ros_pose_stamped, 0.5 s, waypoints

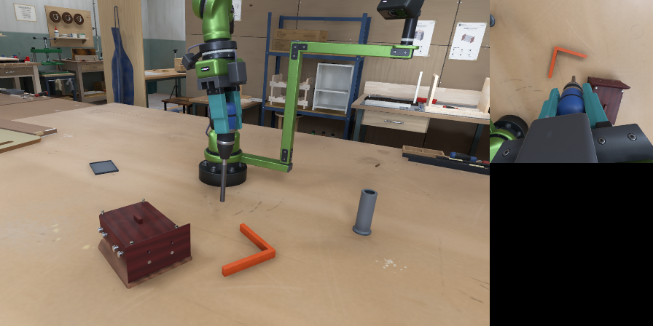R 383 221 299, 2 20 -98, 100 -8 1, 36. Camera 928 512 450, -85 -39 -35, -44 90 5
pose: {position: {x: 0.3832, y: 0.2207, z: 0.2986}, orientation: {x: -0.732, y: -0.674, z: -0.076, w: 0.065}}
gripper: {position: 0.0361}

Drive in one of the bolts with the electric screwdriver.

pose: {position: {x: 0.4511, y: 0.1515, z: 0.2929}, orientation: {x: -0.807, y: -0.580, z: -0.091, w: 0.063}}
gripper: {position: 0.0261}
